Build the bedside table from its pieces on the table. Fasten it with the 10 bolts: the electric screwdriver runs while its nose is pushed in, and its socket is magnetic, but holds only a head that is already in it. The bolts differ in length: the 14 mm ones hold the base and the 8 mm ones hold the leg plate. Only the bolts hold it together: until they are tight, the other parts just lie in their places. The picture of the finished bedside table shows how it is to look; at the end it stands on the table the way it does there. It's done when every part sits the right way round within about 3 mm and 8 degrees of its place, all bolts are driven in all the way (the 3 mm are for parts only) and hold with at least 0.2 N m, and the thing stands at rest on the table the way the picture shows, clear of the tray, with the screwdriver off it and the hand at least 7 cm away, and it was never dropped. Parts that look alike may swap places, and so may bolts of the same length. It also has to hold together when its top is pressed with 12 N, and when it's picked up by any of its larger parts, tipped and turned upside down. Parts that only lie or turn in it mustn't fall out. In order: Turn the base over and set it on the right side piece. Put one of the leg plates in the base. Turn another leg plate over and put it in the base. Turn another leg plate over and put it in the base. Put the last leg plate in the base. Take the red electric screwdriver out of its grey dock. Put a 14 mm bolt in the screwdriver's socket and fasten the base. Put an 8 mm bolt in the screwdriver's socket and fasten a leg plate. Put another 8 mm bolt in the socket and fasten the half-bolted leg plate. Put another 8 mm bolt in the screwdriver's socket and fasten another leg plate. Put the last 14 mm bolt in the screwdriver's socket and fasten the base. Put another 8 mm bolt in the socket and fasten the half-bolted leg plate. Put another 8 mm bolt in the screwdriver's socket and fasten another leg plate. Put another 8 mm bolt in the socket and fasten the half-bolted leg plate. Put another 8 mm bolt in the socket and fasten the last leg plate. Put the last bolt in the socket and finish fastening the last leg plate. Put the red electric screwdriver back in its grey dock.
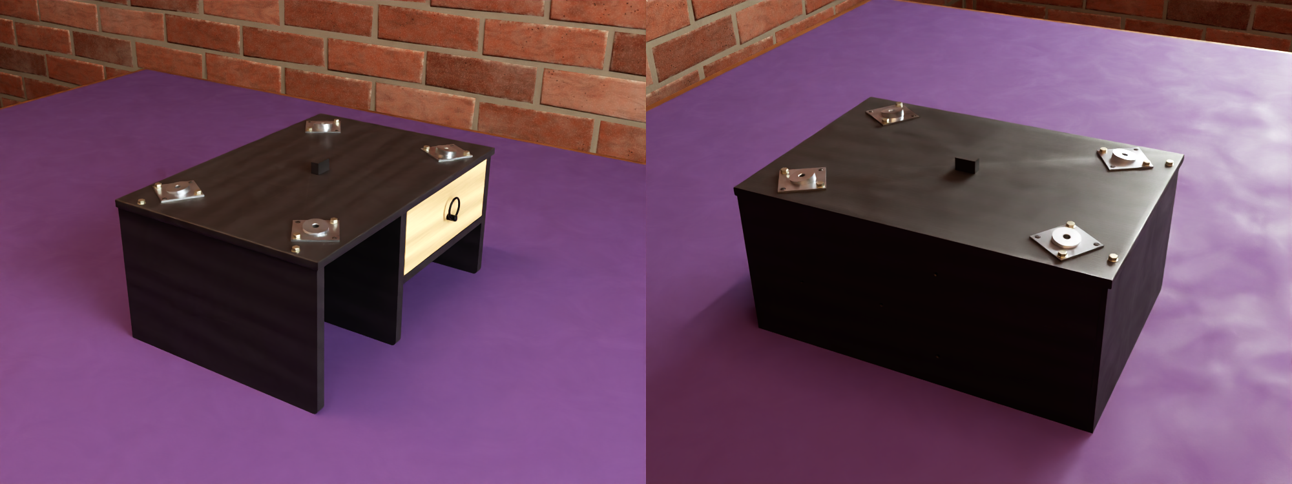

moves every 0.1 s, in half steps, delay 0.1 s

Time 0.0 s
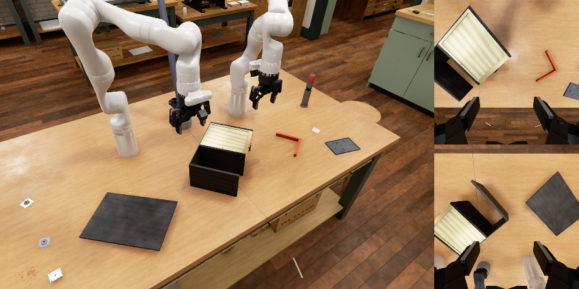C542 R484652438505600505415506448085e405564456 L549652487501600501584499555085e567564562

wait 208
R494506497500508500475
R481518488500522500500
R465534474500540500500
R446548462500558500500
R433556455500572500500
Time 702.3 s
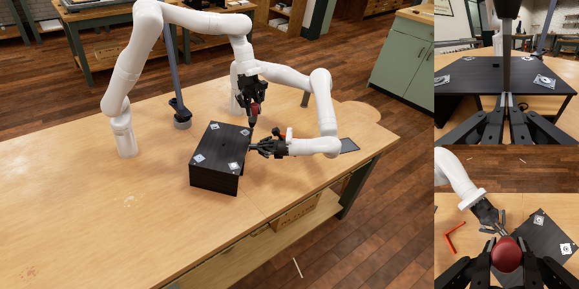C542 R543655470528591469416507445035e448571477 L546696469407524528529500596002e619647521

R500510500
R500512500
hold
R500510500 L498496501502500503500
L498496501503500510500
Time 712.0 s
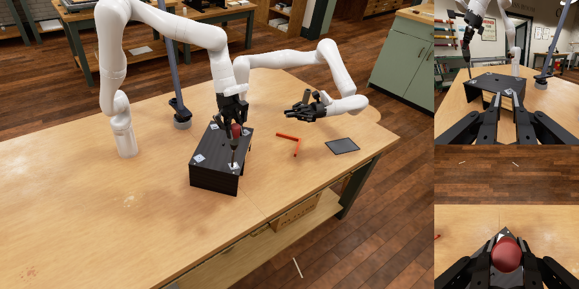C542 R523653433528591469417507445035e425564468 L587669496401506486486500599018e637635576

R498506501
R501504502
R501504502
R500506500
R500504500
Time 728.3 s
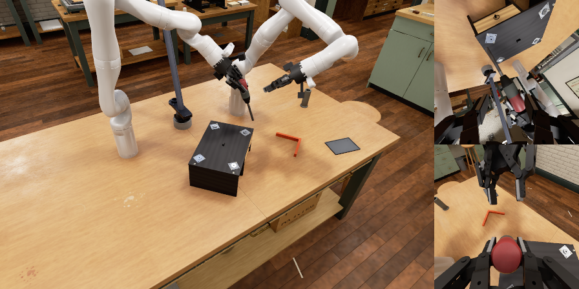C542 R535644502570571492482507402035e410558485 L560644496420560507464462415060e577570553

L477486499538478486500
L476488502536478487500
L476494502532482487500
L474506503523488492500
L474514503511494496500
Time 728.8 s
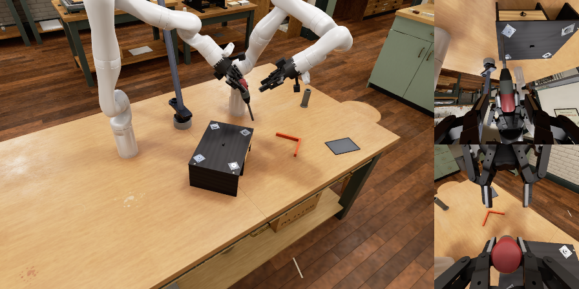C542 R535644502570571492482507402035e410558485 L553641497427567513480497402060e569567551

L486512503
L494502501
L500500500
hold
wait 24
L488512502
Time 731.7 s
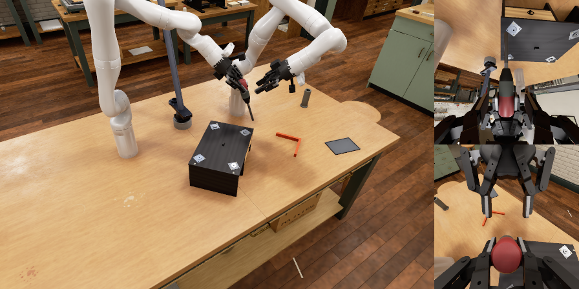C542 R535644502570571492482507402035e410558485 L551642498427567514480499402060e568567552

L473526506
L458536510
L452542513
L456538511
L470530508500498500460
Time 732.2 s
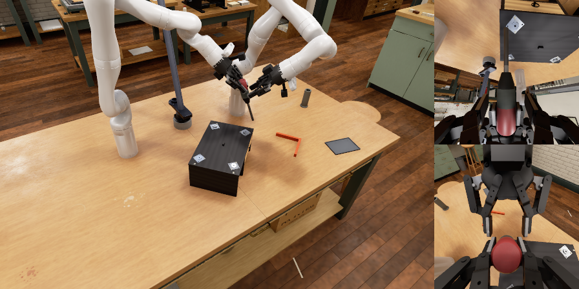C542 R535644502570571492482507402035e410558485 L542651500426566514480499402060e565566552

L484516504499500498460
L495506503499500498460
hold
L498498501501500502460
L498498501500500500490
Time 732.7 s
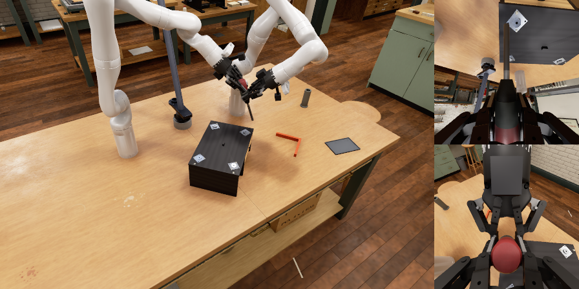C542 R534644502570571492482507402035e409558485 L539654501427567513481498402035e564565553

L498500501500500500490
L498498501500500500490
hold
L497500499
R502500499
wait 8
Le490500494
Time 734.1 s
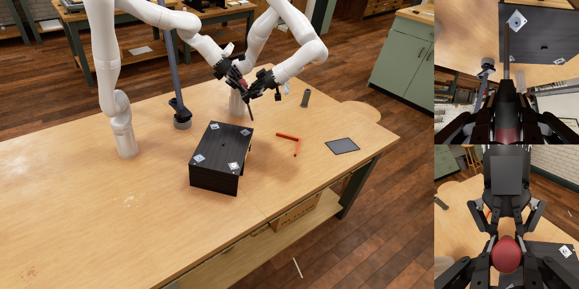C542 R534644502570571492482507402035e409558485 L539654500427567513481498402035e564565553

hold
L498498501
hold
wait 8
R502500499500500500525
hold
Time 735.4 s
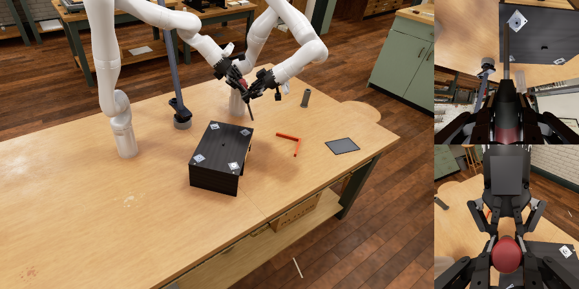C542 R535643502570571492482507402036e410558485 L539654501427567513481498402035e563565552

hold
hold
R492494502
R478478506
R467464507502502499500
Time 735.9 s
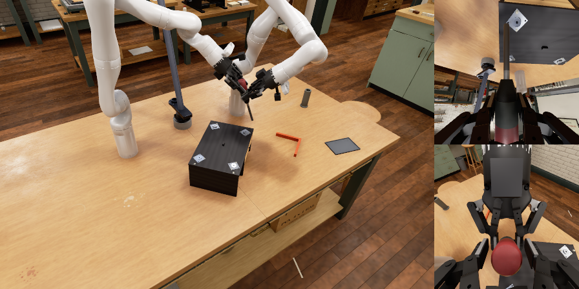C542 R534642502570571492482507402061e406557487 L539654501427567513481498402035e563565552

R459460505504504500500
R460462498511510499500
R467470482525524495500
R478482464540540493500
R489492451552552491500
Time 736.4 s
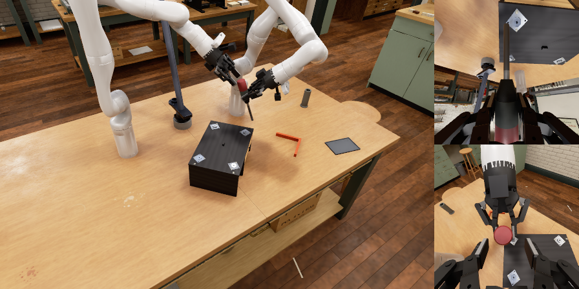C542 R524633500571570492470520407061e391557496 L539654501427567513481498402035e563565552

R496500445558558488500 L505498504500502500500
R500506440561562486500 L516500516494508501500
R504508442561562486500 L534502531488516502500
R504508442562562488500 L547502547481522504500
R501508442562562488500 L554502555477528504500
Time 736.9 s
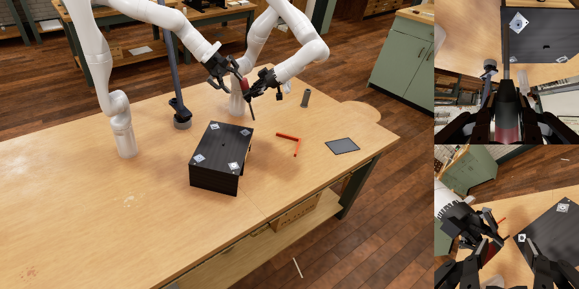C542 R523634481573567489434567467061e391557498 L545654506427567515471490405035e565565555

R498508444561562486500 L558502557477530504500
R493510447561562486500 L560502558479530503500
R488510450561562486500 L564504560479530503500
R482508453561562486500 L568504563481532504500
R476506458559560487500 L570506566485534502500
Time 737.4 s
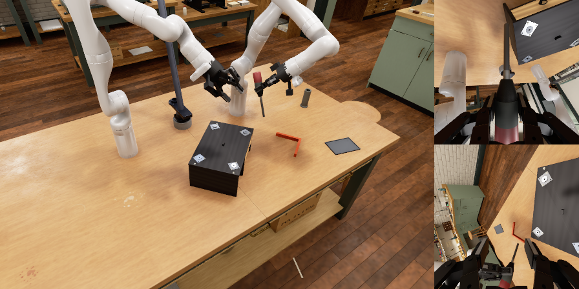C542 R520637467574566485444572540061e391557499 L560655519430568519449471419035e569564561

R471506461559560487500 L572506570486536499500
R467506466561562486500 L572506570487538498500
R463508468562562488500e493504532 L574506571490538499500
R457504474561562486500 L574504571494538497500
R452504481562562488500 L574502573497538495500
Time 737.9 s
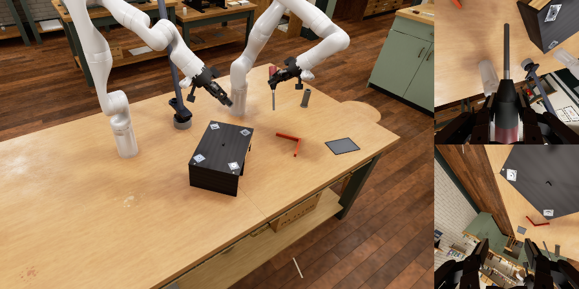C542 R510640458571567481491536593061e389558506 L578657537438572532426462444035e573565565

R449502483559562487500 L574502573501540493500
R447506484559560487500 L574502573503540494500
R444506486559560487500 L573504571505538493500
R441504485560560489500 L574506571507538492500
R442506487560560489500 L576506570510540490500
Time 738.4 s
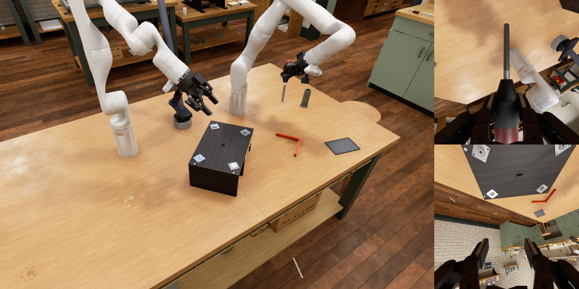C542 R495642455568571479547480586061e385560518 L596658555456574551410466473035e575565568

R445506485558558488500 L576506570514540488500
R449504487556554489500 L573504569516540484500
R449504487554554490500 L572502567518540483500
R449506487554554490500 L571500565520540482500e486492512
R451508486554554490500 L574500566520540479500
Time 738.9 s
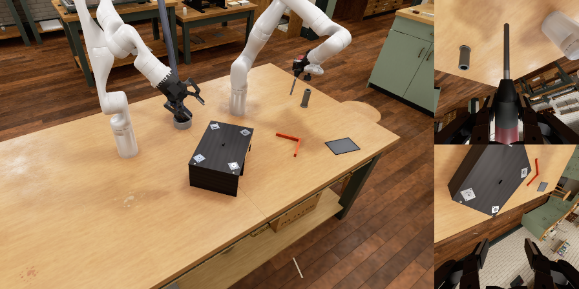C542 R480643453565574483576438522061e387563528 L615660575489568573403478506035e573565569

R450508485551552489500 L574500566521538477500
R448506486551552489500 L573500564525538475500
R448506486554552490500 L569502562525538475500
R450506485552552491500 L565506558525536475500
R450506485552552491500 L560510553521532477500
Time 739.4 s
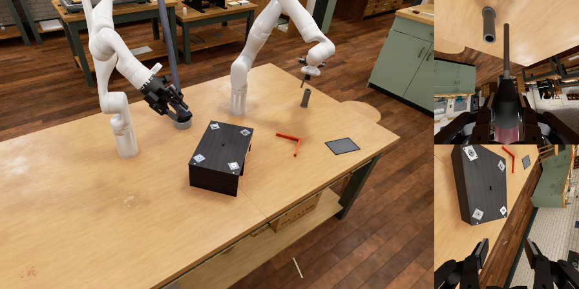C542 R468643450566574487562437454061e392564532 L632662593527548583406494534035e572564570

R450504485552552491500 L550518543516528479500e516510479
R453506485552550491500 L533528525509518488500
R454508487551550489500 L515530506504510495500
R451506486551550489500 L504518500501504497500
R449504487552550491500
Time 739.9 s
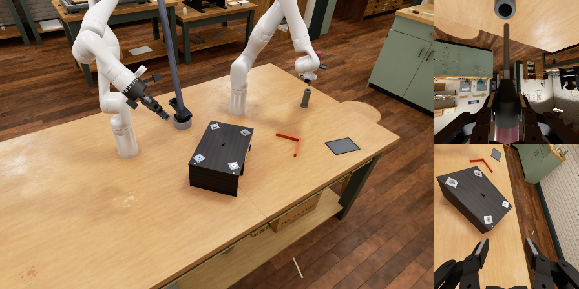C542 R456643446568573490522467408061e399563531 L639669600543538582412499547035e578567565

R452504488551550492500
R457506490548546491500
R463506491539538492500
R474504494528526496500
R486502496515512498500
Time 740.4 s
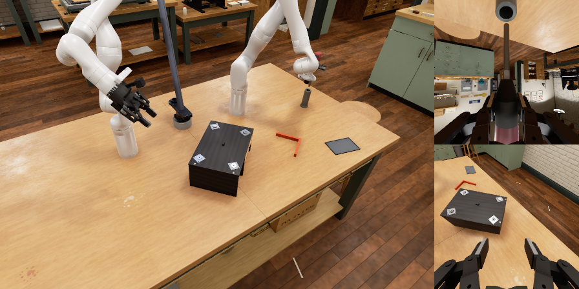C542 R447643443570571492485503401061e403562526 L639669600543538582412499547035e578567566

R496502498504504500500
hold
R501500502
hold
hold
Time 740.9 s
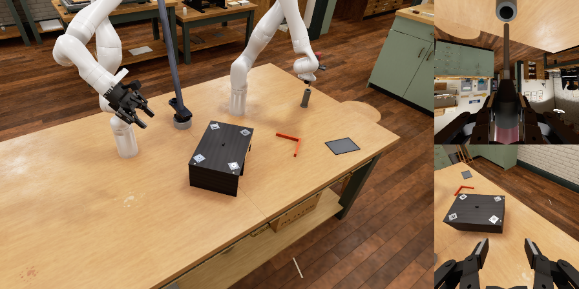C542 R446643443570571492482507402061e403562526 L639669600543538582412499547035e578567566

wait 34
L500510500
L501524502
L501540502
L502548499
L499558498
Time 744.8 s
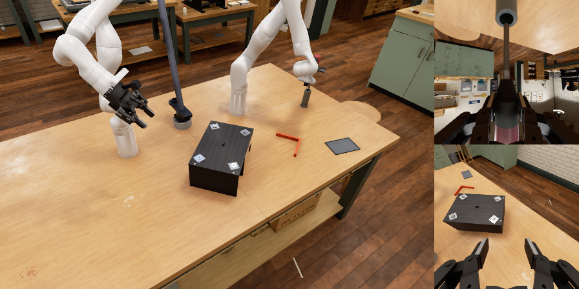C542 R446643443570571492482507402061e403562526 L639675600543538582412499547035e585571562

L499562498
L498564501
L498564501
L498556501
L499544498
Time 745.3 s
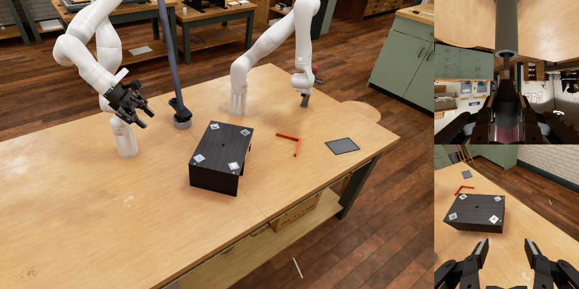C542 R446643443570571492482507402061e403562526 L639693600543538582412499547035e599584553

L499532498
L500524500
L500518500
L500516500
L500510500
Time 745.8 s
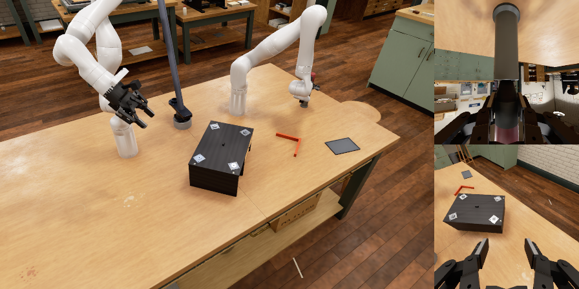C542 R446643443570571492482507402061e403562526 L639700600543538582412499547035e604590549

L501504502
hold
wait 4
L501500502502500499525
hold
hold
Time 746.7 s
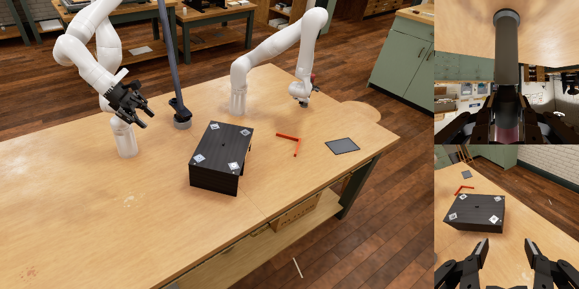C542 R446643443570571492482507402061e403562526 L639701600544537582412499547035e605591549

L502500503
hold
hold
L497498495
L490494483
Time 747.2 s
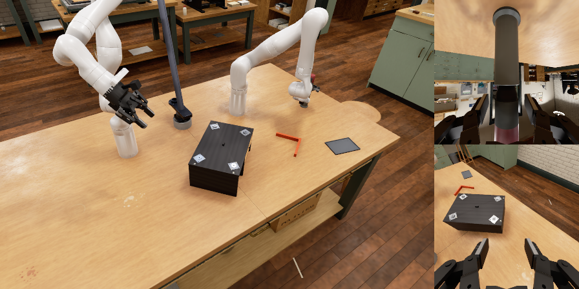C542 R446643443570571492482507402061e403562526 L639701600543537582412499547060e605591548

L483486466
L476480454
L470476443
L467474443
L469474446
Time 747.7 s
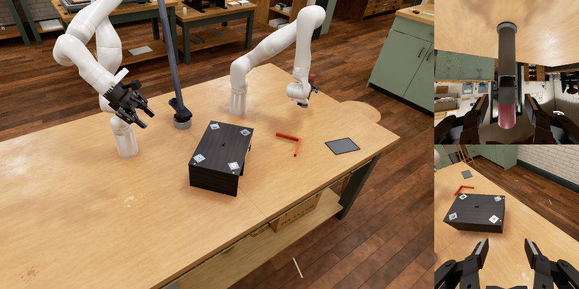C542 R446643443570571492482507402061e403562526 L632695588544537582412499548060e597586543

L476480458
L485486469
L494494485
hold
hold
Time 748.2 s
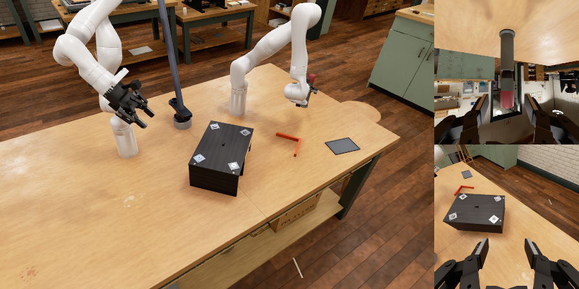C542 R446643443570571492482507402061e403562526 L629692581544537582412499547060e592584540

hold
hold
L500500500
hold
hold
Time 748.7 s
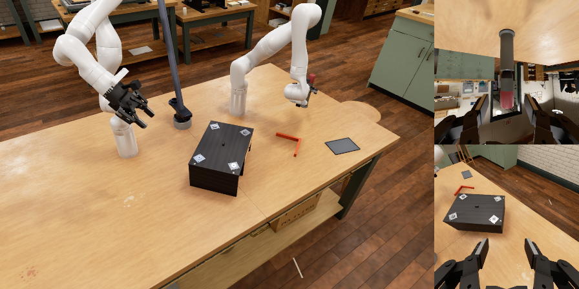C542 R446643443570571492482507402061e403562526 L629692581543537582412499547060e592584540

hold
hold
hold
hold
hold
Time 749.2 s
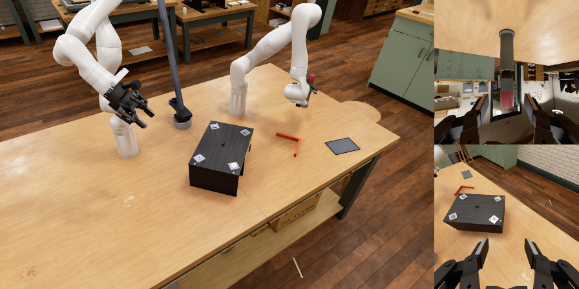C542 R446643443570571492482507402061e403562526 L629692581543537582412499547060e592584540

done
